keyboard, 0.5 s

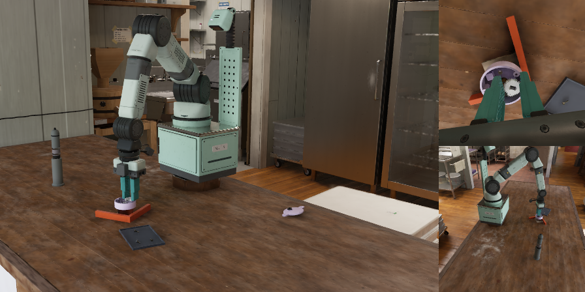R -282 524 1523, 0 100 1, 88 0 -47, 25. Camera 597, 0 23 97, 100 -1 0

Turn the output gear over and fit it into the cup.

> f2 s1 x5
